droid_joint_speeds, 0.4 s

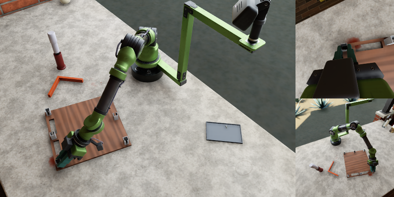R joints -43 57 -20 76 -50 29 80, 594 229 31, 68 -18 -71, -26 -96 0, 18. Camera 659 857 970, -41 -54 -74, -79 61 0

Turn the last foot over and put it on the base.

[-0.01, 0.02, -0.01, 0.00, 0.00, -0.02, 0.02, 1.00]
